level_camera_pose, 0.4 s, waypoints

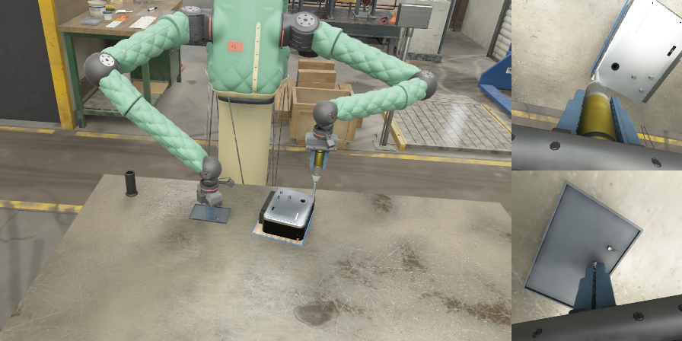R -122 1025 1371, -1 100 0, 58 0 -82, 2. L 275 811 1422, 0 100 0, -100 0 5, 34. Base. Camera 1041, 3 51 86, 100 -5 0
R470756593499600500558500418002 L569703606500600500400500505034 B500500500

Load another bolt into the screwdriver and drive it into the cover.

R470756593500600500557500418000 L569704606500600500400500505000
